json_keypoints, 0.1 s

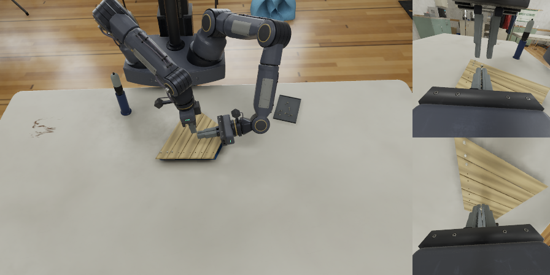R 522 98 131, -1 15 -99, -100 -9 0, 14. L 521 122 88, 8 -98 -16, -100 -8 1, 2. Base. Camera 1290 173 1011, -63 -2 -77, 1 100 -4
{"right": {"points": [523.9, 80.3, 249.6, 539.2, 99.4, 130.9, 505.3, 96.3, 130.9]}, "left": {"points": [511.3, 240.1, 107.1, 510.5, 121.1, 88.5, 532.0, 122.9, 88.4]}, "base": [0.0, 0.0, 0.000]}

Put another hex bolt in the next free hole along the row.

{"right": {"points": [523.9, 80.4, 249.6, 539.1, 99.4, 130.9, 505.2, 96.3, 130.9]}, "left": {"points": [512.6, 226.9, 106.6, 512.6, 108.0, 87.7, 532.8, 109.8, 87.6]}, "base": [0.0, -0.2, 0.000]}
